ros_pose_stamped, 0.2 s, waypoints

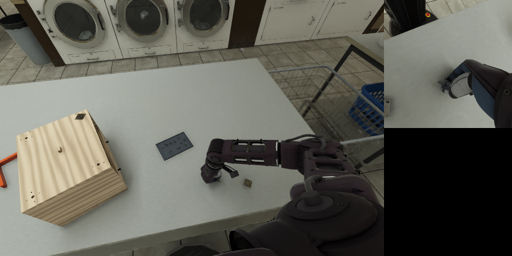R 343 -256 13, 1 -55 -84, -1 84 -55, 0, tips 14 33 103, 14 46 104, 6 38 53, -8 36 47, -18 35 43. Base. Head -26 51. Camera 118 -36 710, 56 -27 -78, -44 -90 0
pose: {position: {x: 0.3430, y: -0.2561, z: 0.0132}, orientation: {x: -0.004, y: 0.959, z: -0.285, w: 0.003}}
gripper: {position: 0.0000}
thumb: {thumb_x: 0.0136, thumb_y: 0.0331, thumb_z: 0.1032}
index: {index_x: 0.0140, index_y: 0.0459, index_z: 0.1038}
middle: {middle_x: 0.0059, middle_y: 0.0376, middle_z: 0.0527}
ring: {ring_x: -0.0084, ring_y: 0.0363, ring_z: 0.0472}
little: {little_x: -0.0181, little_y: 0.0350, little_z: 0.0428}
base: {forward: 0.0000, left: 0.0000, turn_left: 0.000}
head: {pan: -0.450, tilt: 0.897}

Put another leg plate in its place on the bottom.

pose: {position: {x: 0.3427, y: -0.2447, z: 0.0124}, orientation: {x: -0.007, y: 0.960, z: -0.281, w: 0.003}}
thumb: {thumb_x: 0.0136, thumb_y: 0.0321, thumb_z: 0.1032}
index: {index_x: 0.0140, index_y: 0.0469, index_z: 0.1038}
middle: {middle_x: 0.0058, middle_y: 0.0376, middle_z: 0.0527}
ring: {ring_x: -0.0085, ring_y: 0.0364, ring_z: 0.0471}
little: {little_x: -0.0180, little_y: 0.0350, little_z: 0.0427}
base: {forward: -0.0002, left: -0.0002, turn_left: 0.000}
head: {pan: -0.448, tilt: 0.897}
